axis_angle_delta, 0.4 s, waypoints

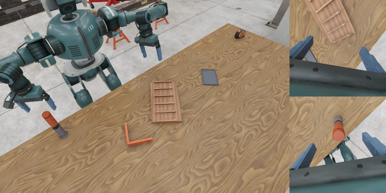R 348 -346 250, 1 0 -100, -57 -82 0, 110. L 395 261 244, 29 1 -96, -95 -15 -29, 110. Base. Camera 1027 -226 851, -54 35 -76, 61 79 -7

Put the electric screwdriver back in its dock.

done
